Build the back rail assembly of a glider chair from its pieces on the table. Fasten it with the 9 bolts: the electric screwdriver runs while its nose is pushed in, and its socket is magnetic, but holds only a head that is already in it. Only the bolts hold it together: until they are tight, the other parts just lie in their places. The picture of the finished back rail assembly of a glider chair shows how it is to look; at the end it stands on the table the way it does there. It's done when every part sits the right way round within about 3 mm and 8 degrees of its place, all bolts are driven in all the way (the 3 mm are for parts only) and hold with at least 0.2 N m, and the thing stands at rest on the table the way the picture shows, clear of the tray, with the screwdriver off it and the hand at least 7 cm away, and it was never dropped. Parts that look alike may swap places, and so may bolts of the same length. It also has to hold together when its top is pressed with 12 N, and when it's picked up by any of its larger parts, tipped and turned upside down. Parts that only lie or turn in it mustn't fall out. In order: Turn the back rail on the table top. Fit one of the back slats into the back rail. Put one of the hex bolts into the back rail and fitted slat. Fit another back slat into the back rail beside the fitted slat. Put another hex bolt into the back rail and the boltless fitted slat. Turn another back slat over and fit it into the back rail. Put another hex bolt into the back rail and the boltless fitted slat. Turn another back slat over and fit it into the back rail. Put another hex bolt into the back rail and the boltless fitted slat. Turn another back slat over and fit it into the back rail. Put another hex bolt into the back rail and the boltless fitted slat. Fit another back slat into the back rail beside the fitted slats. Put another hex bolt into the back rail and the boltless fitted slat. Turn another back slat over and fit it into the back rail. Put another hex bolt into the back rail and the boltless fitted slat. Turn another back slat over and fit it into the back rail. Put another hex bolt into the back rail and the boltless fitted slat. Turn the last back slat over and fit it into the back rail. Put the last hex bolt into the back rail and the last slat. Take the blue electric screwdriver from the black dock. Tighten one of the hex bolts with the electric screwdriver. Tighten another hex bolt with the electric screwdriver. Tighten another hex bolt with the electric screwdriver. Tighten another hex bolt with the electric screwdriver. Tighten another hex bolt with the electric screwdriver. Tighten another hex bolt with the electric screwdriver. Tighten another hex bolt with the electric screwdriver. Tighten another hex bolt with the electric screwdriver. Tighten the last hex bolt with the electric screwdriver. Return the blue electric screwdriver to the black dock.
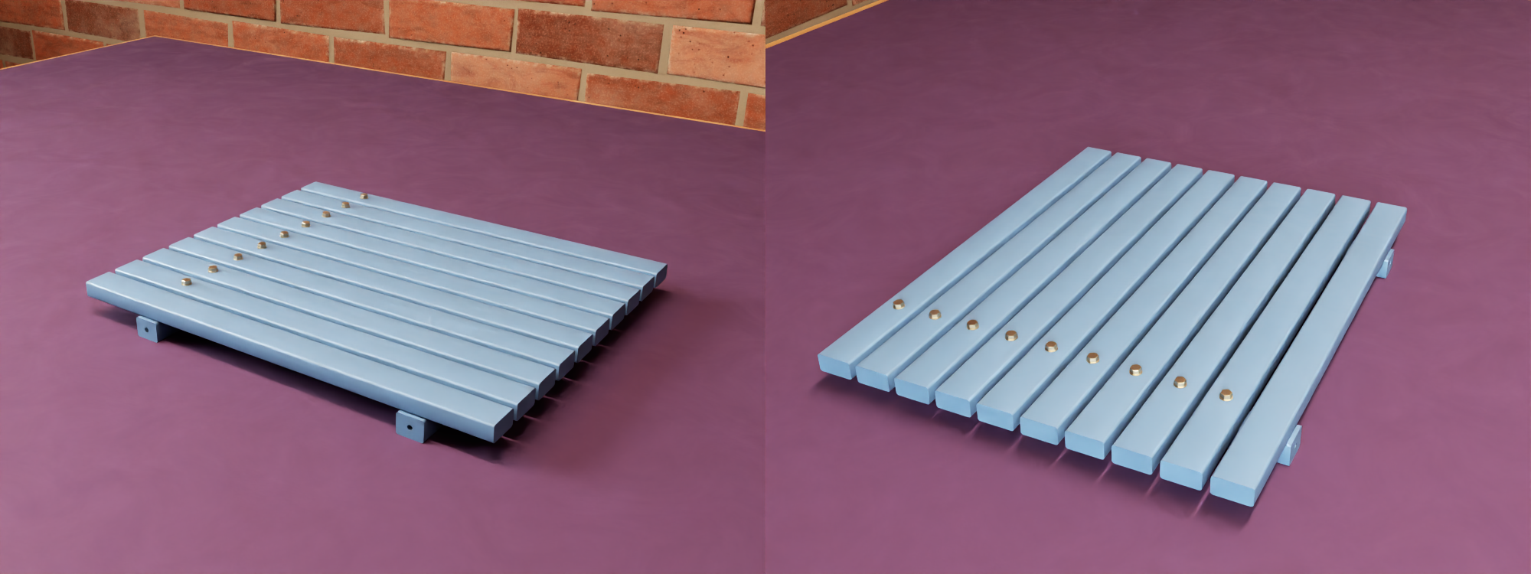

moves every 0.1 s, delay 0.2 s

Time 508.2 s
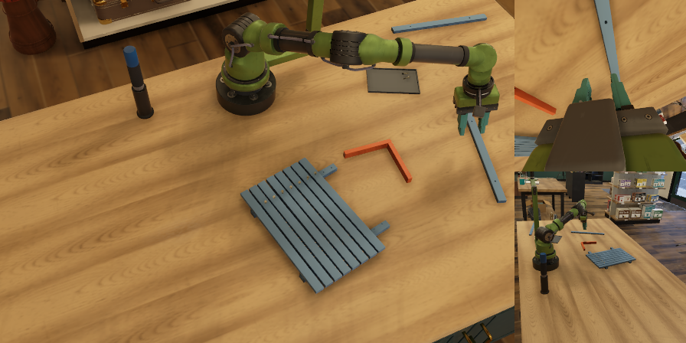C555 R637773476518598489598482502038e551711484

R508512501
R502508499
hold
R500501500
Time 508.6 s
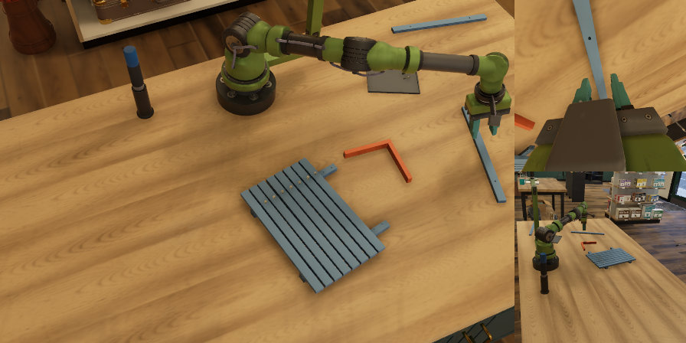C555 R643779477520598494598480508038e554717487

hold
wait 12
R500502500
R500506499
R500511499
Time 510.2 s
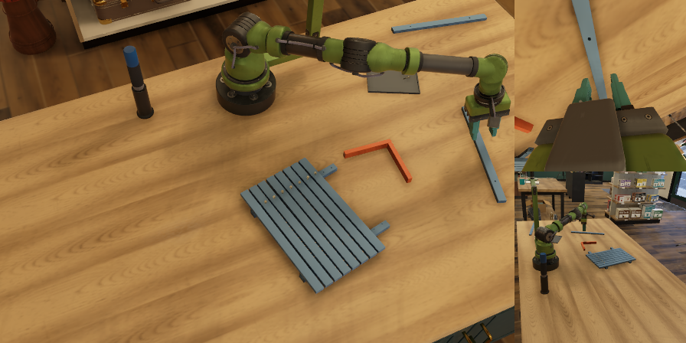C555 R643779477520598494598480507038e554717487

R500516499
R500516499e501512498
R500512499
R500507499
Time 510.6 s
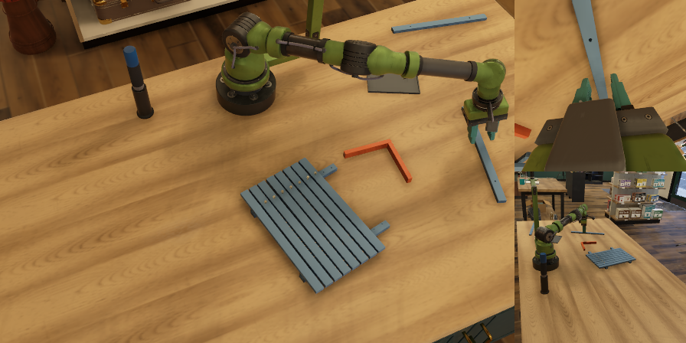C555 R643785477520598494598480508038e555721486

R500503500
R500502500500500500497
hold
hold
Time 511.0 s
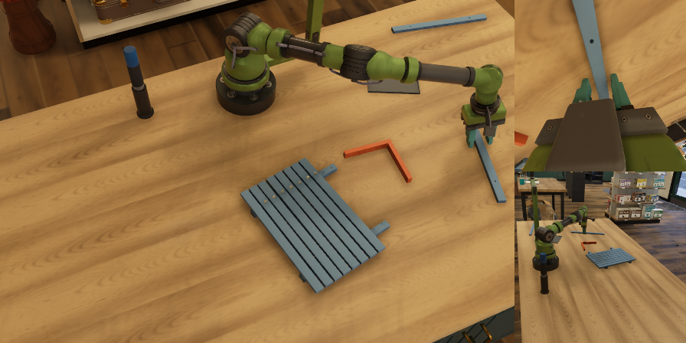C555 R643787477520598494598480507038e554722485

R501502500500500500497
hold
R500502500500500500497
hold
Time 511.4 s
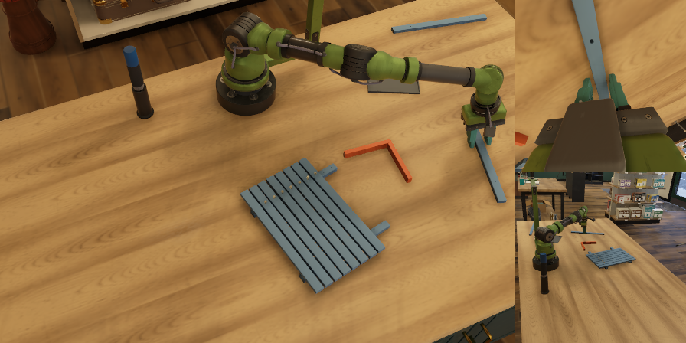C555 R643787477520598494598481507032e555722486

R500501500500500500497
hold
R500501500499500500497
hold
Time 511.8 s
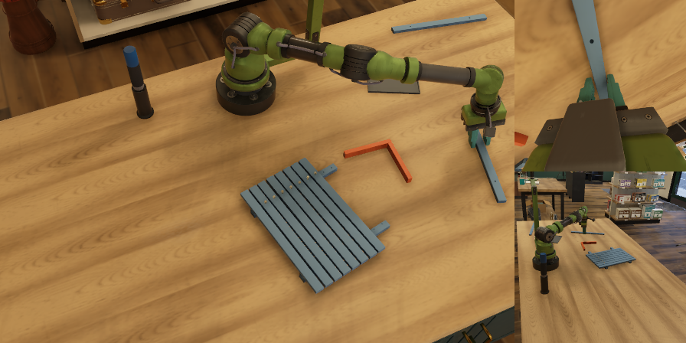C555 R643787477520598494598481507027e555722486

R500501500500500500497
hold
R500501500500500500497
hold
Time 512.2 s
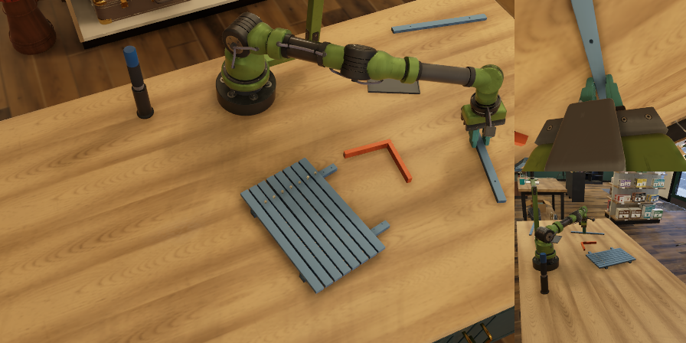C555 R643787477520598494598480507021e555722486

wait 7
R500500500
R500497500
R500493500
R501485500
R500479499
R494475498500501500500
R487475496500504500500
